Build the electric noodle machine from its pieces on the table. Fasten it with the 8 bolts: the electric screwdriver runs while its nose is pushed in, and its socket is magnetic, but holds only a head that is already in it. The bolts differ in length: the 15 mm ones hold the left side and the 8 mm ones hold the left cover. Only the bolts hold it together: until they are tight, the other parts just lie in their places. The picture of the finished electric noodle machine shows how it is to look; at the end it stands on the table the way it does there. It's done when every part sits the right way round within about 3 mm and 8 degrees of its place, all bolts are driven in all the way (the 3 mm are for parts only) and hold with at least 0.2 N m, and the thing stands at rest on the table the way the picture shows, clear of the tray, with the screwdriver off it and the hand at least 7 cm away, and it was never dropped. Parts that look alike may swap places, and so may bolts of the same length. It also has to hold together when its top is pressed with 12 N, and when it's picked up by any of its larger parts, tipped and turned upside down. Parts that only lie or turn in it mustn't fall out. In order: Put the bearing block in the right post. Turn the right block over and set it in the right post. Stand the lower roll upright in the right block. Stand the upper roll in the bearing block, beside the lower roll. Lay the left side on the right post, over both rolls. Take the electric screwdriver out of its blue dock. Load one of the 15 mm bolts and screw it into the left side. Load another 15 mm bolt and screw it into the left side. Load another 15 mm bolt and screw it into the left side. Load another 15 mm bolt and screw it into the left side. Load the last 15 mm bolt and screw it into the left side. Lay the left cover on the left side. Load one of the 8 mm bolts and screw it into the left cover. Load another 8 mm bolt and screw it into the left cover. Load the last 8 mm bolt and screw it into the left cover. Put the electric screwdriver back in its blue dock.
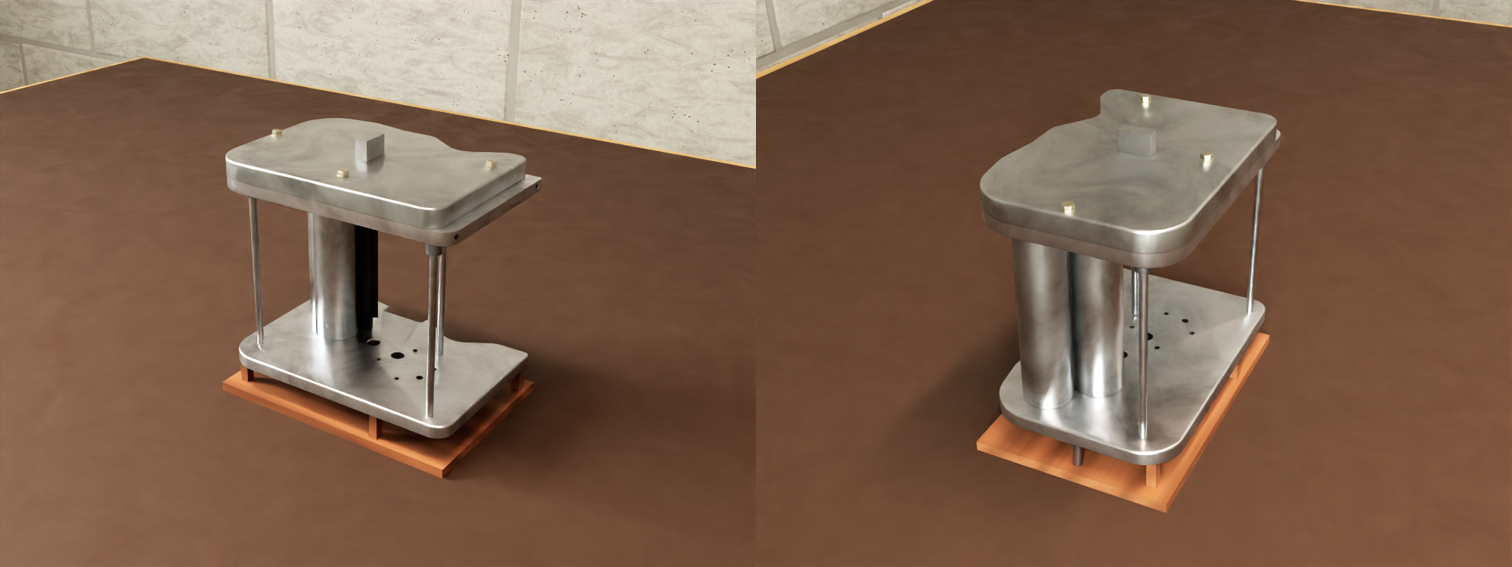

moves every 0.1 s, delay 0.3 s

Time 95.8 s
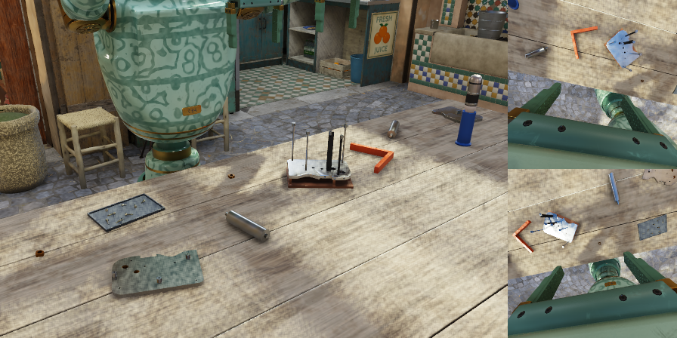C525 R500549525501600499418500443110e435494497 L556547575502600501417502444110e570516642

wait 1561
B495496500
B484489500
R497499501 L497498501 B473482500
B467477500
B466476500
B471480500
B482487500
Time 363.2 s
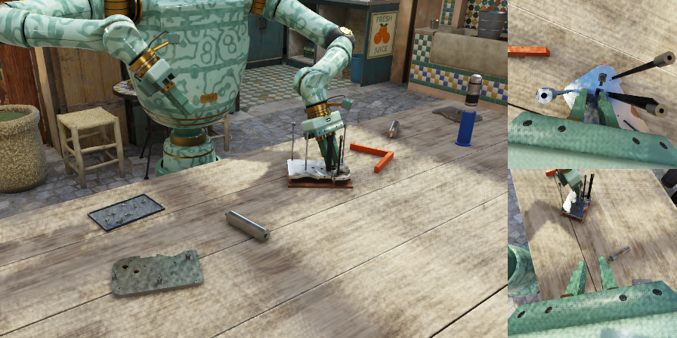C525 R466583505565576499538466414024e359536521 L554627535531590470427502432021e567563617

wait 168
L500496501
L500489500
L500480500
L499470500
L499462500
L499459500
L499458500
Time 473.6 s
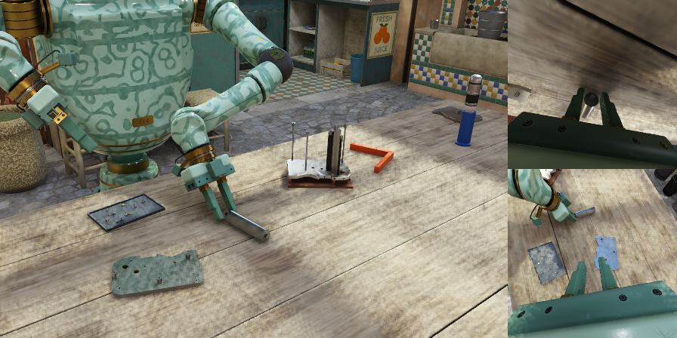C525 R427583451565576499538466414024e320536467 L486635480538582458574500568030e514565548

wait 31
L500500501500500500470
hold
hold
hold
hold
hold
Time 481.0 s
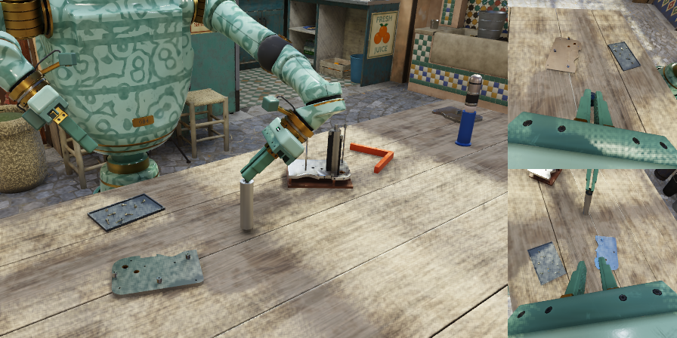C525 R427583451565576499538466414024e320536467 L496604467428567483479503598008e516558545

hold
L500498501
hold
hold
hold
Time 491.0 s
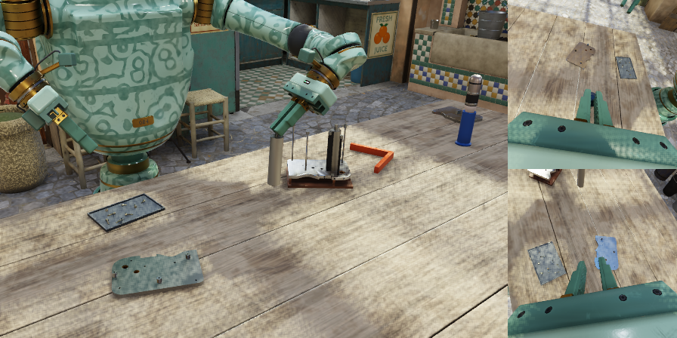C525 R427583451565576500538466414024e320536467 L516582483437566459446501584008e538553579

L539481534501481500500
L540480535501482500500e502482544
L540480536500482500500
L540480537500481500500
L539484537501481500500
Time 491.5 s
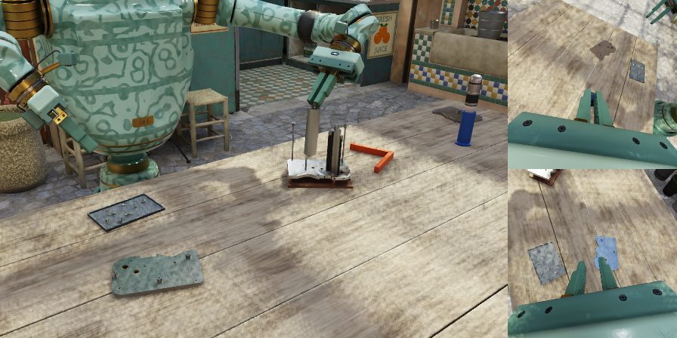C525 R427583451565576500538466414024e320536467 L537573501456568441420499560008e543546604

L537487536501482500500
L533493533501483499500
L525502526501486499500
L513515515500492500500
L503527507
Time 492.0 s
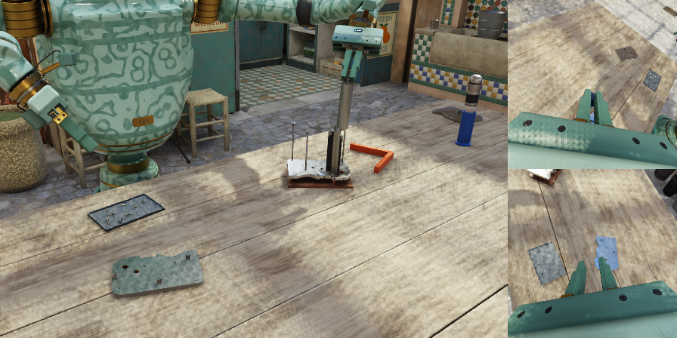C525 R427583451565576500538466414024e320536467 L558565520478569431404499530008e540538624

L498534502
L496536501
L495537501
L495534501
L496526501
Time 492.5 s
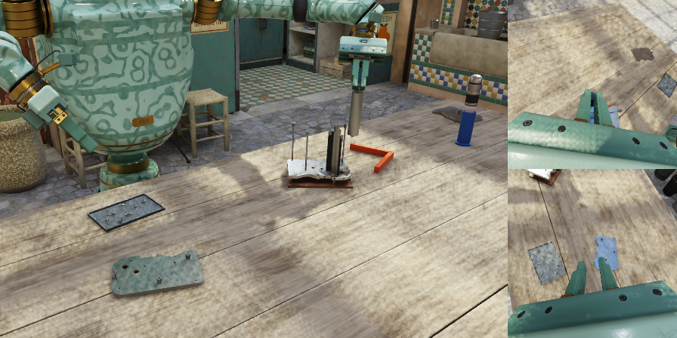C525 R427583451565576499538466414024e320536467 L563577525486569429402500520008e538539628

L496519501
L495515501
L495511501
L496507501
L497504501
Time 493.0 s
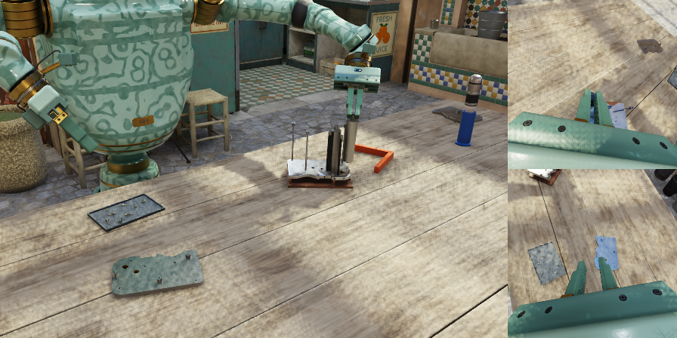C525 R427583451565576499538466414024e320536467 L561594525486569429402500520008e538542628

L498502501
L499500501
hold
L499498500
hold
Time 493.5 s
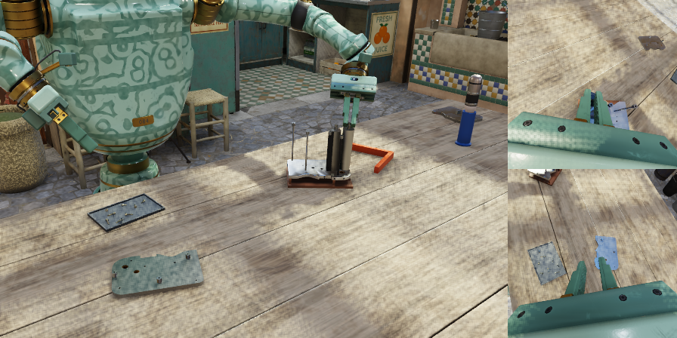C525 R427583451565576499538466414024e320536467 L560597525485569429402499520008e538543628

hold
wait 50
L499498501
L497499502499499500500
L496499502498499500500
L497499501
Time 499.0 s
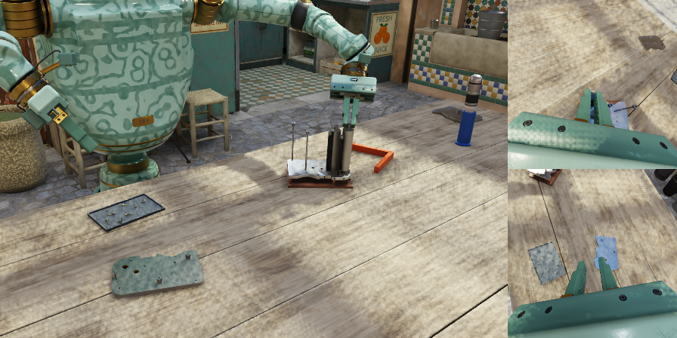C525 R427583451565576499538466414024e320536467 L559597525485569429402499520008e538543628

L498499501
L499500501
L499500501
L499500500
L499501500
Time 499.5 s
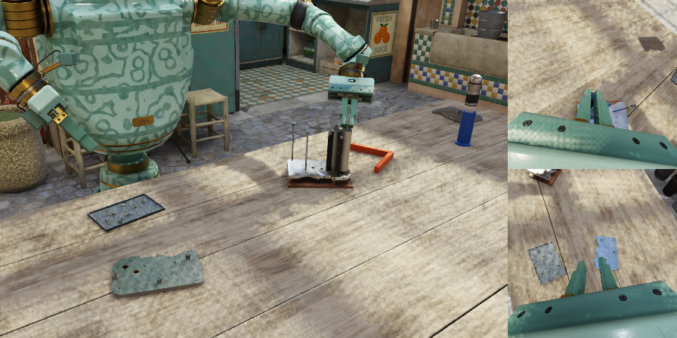C525 R427583451565576499538466414024e320536467 L558598525486568428402500519008e537543629

L498501501500500499500
L498500501500500498500
L499501501
L500502501
hold
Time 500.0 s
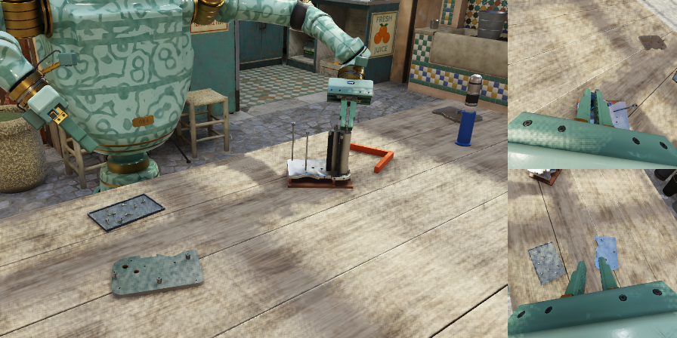C525 R427583451565576499538466414024e320536467 L558599525487569428402501519008e537543629

L500498501
hold
hold
hold
hold
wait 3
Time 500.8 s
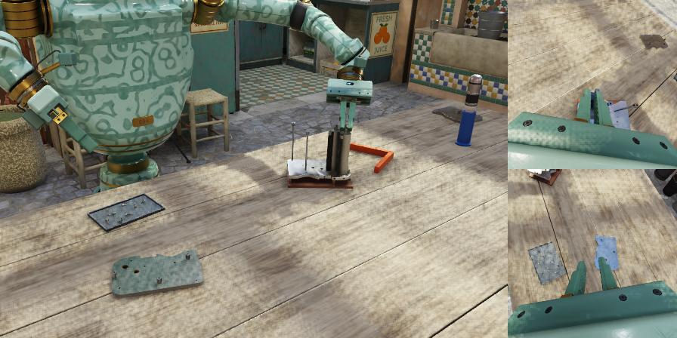C525 R427583451565576499538466414024e320536467 L558600525487569428402501519008e537543629

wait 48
L499499500500500500514
L499499501500500499508
hold
hold
L500501500
hold
hold
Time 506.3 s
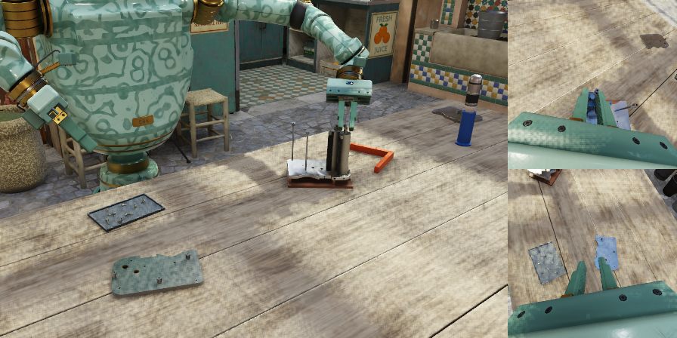C525 R427583451565576499538466414024e320536467 L558599526488569428402502519016e537543629

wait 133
R500500500500500500540
R502503499500501502540 L500494501
R505508496501501504540 L500487503
R511517491502503508540 L499481506502500500500
R517528485504505513537 L497478510506501499500
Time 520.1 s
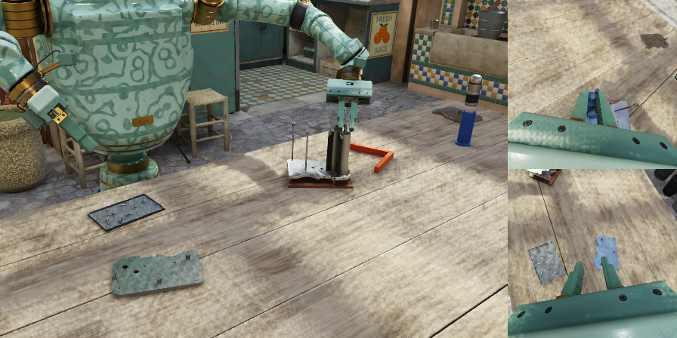C525 R427584451565576499538467414062e320536467 L558599526488569428402502519016e537543629

R522534481504506517500 L494479515512501498500
R524537479504507519500 L490482522518500497500
R525537478503508519500 L488485525521500496500
R525537477502508519500 L488487524521500496500
R525538478501508519500 L491491518518500497500
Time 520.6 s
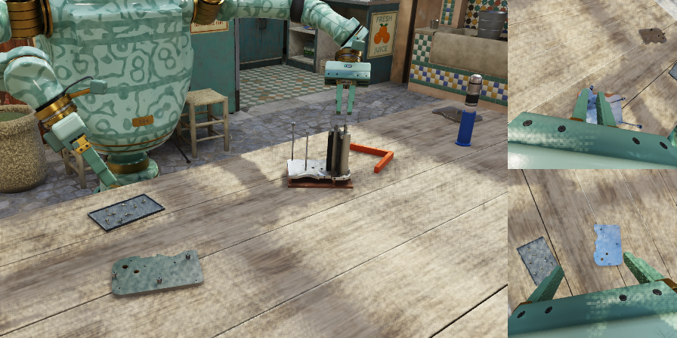C525 R436599443544590501537482409110e341541456 L555589532490580440402502520016e536537632

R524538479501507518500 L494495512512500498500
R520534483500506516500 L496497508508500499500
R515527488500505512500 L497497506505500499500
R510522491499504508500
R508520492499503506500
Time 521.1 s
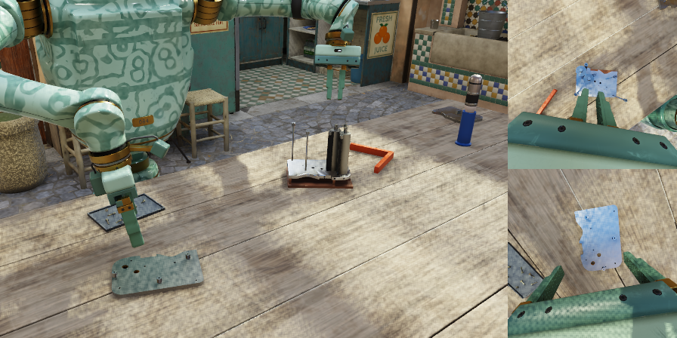C525 R448619431513599502528498404110e375546453 L552584541495593463402502520016e537536631

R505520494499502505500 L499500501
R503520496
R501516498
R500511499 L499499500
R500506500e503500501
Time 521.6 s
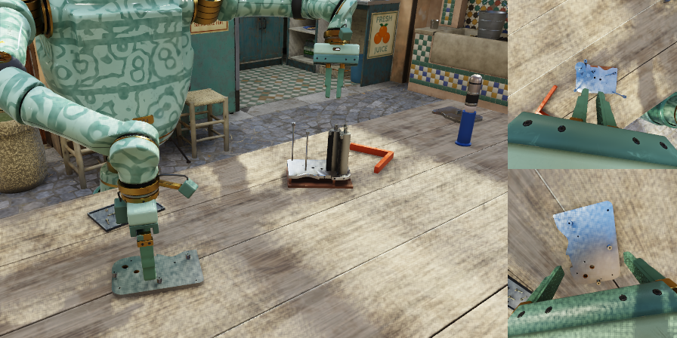C525 R452632428501600501524501403110e389552458 L551584542495594465402503520016e537536631

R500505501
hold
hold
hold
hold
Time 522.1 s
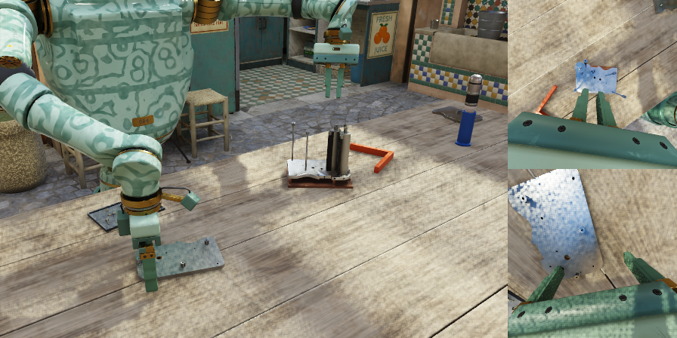C525 R452634428502600501524500403110e391554459 L551584542495594465402503520016e537536631

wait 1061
R500497501
R500491501
R501485502
R503482505
R508483511500499501500
R515487519500497501500
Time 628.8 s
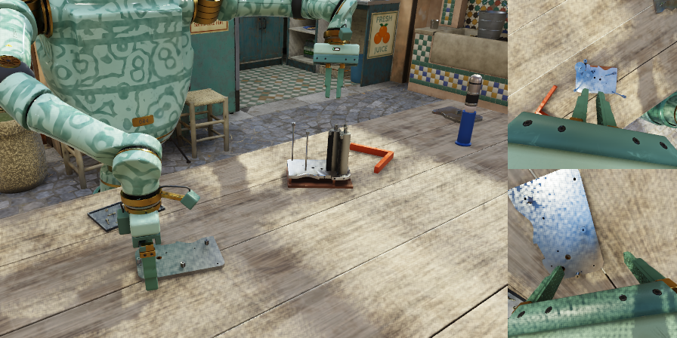C525 R452632428502600501524500403110e390552458 L551584542495594465402502520016e537536631

R518494523500497500500
R516502521500497500500
R510509515
R505515508
R501517503
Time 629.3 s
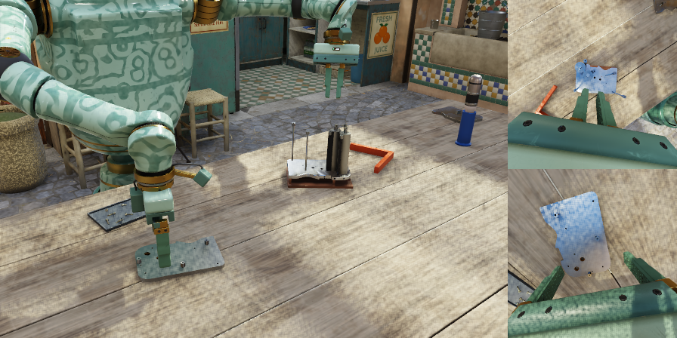C525 R460626437501600500528500404110e393550459 L551584542495594465402502520016e537536631

R500513501
R500509501
R500505500
R500504500
hold
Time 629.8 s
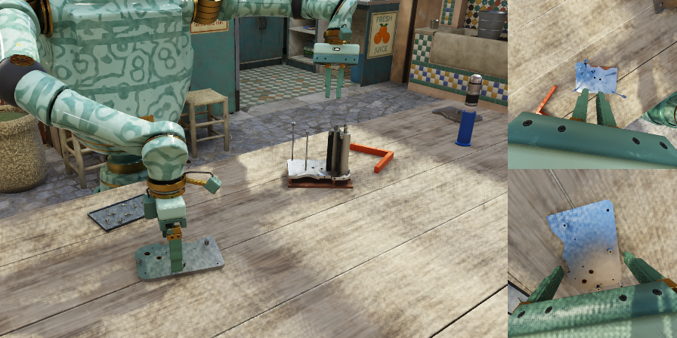C525 R461633439501600501528500404110e396554461 L551584542495594465402503520016e537536631

hold
hold
hold
hold
hold
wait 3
